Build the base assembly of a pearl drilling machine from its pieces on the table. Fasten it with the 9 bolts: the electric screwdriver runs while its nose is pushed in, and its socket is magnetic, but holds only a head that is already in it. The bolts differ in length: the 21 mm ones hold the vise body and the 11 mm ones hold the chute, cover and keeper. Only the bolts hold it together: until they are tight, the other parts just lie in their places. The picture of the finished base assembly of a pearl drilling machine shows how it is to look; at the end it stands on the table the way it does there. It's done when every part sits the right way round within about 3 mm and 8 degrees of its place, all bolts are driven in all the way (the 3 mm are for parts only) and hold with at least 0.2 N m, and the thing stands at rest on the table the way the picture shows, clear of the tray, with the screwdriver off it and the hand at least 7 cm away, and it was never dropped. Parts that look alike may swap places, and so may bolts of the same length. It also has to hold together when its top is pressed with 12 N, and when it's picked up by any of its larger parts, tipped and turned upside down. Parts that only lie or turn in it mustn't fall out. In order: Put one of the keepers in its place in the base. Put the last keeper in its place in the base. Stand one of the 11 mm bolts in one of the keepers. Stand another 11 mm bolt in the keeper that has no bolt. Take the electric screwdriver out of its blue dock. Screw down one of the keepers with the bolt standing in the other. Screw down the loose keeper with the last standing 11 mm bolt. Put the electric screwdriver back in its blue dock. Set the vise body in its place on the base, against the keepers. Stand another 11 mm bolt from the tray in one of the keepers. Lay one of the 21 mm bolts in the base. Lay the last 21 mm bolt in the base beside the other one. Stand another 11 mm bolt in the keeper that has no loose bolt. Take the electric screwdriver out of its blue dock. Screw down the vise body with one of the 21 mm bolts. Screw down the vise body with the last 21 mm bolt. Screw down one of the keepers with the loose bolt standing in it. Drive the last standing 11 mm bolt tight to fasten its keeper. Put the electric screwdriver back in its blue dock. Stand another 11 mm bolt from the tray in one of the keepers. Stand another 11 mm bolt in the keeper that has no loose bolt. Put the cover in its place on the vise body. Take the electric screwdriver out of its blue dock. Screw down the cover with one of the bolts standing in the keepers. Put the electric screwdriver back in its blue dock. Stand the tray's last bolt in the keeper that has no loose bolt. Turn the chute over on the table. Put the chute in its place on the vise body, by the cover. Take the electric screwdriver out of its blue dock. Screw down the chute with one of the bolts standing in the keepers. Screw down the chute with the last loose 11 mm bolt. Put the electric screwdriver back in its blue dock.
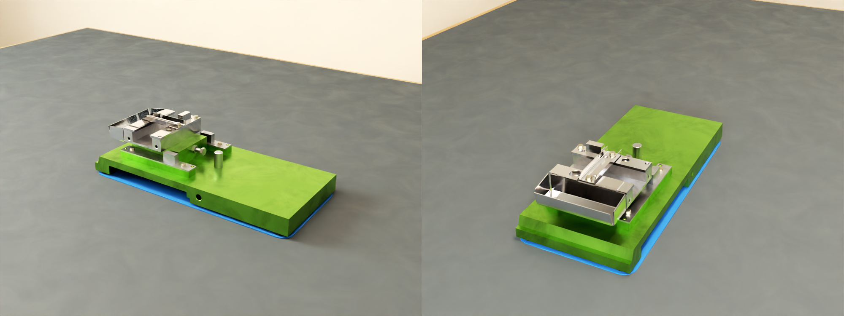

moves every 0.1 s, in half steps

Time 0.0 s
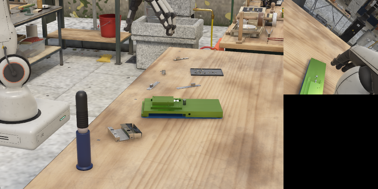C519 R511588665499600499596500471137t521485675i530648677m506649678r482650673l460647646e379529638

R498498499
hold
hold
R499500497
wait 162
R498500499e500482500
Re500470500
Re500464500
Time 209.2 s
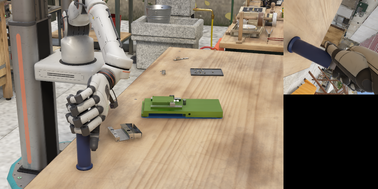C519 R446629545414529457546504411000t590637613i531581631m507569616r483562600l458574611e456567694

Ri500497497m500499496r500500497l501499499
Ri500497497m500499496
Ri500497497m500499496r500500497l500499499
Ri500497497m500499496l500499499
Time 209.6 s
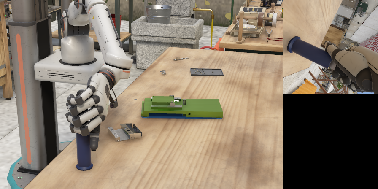C519 R446629545414529457546505411000t591637613i531579630m507567614r484561598l458573610e456567693

Ri500497497m500499496r500500497l500499499
R500498504500498500500i500497497m500499496l500499499
Ri500497497m500499496r500500497l500499499
Rm500499496l500499499
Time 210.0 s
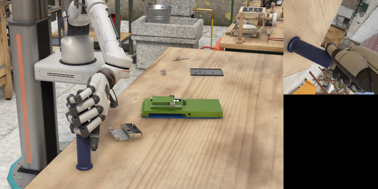C519 R446630545414529458546505411000t591637613i532576628m507565612r484560596l458572609e456566694

Ri499498497m500499496r499500497l500499499
R499486502i499498497l500499499
R497466501i499498497m500499496l500499499
R497448501i499498497m500499496r500500497l500499499
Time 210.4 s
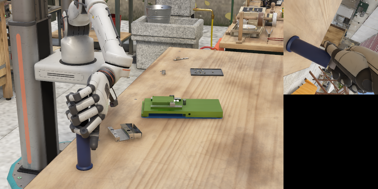C519 R446628545414529458546505411000t592636612i531573626m507563609r483559595l458571608e456566694

R494436498i500498497l500499499
R495442496t498501500i500498497m500499496l500499499
R500444496t493503499i500498497r500500497l500499499
R503444499501500498500i500498497m500499496l500499499
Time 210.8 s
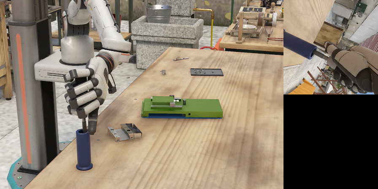C519 R446615543414528457546505412000t589637613i531571622m507561605r483558593l458570606e455562696

R502444501t493503499i500498497l500499499
R499448502t493503499i500498497m500500496r500500497l500499499
R497448501i500498497m500500496l500499499
R495450502t496502499i500498497m500500496l500499499
